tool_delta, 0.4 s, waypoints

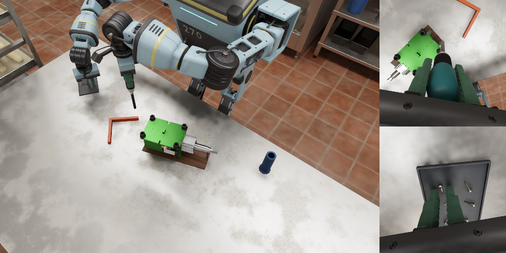R -468 1055 1008, -5 99 11, -91 0 -41, 12. L -193 714 709, 0 100 0, -29 0 96, 34. Base. Camera 1074, 2 81 58, 100 -2 0

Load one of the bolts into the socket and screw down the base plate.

R501500503500500500488 L500500499500500500466
